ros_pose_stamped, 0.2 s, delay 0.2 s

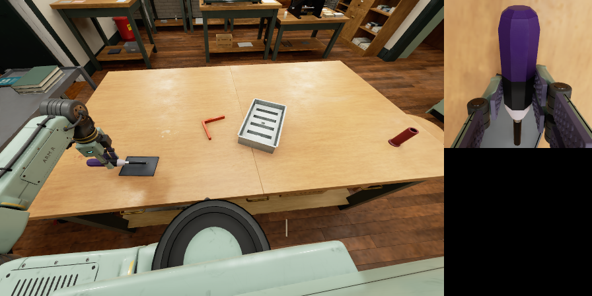R 592 390 832, -1 12 -99, 99 12 0, 30. Base. Head -8 54. Camera 229 -10 1341, 58 -8 -81, -14 -99 0
pose: {position: {x: 0.5922, y: 0.3902, z: 0.8320}, orientation: {x: -0.662, y: -0.747, z: -0.040, w: 0.042}}
gripper: {position: 0.0302}
base: {forward: 0.0000, left: 0.0000, turn_left: 0.000}
head: {pan: -0.138, tilt: 0.942}

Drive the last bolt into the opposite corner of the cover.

pose: {position: {x: 0.5840, y: 0.3634, z: 0.8326}, orientation: {x: -0.636, y: -0.770, z: -0.038, w: 0.042}}
gripper: {position: 0.0000}
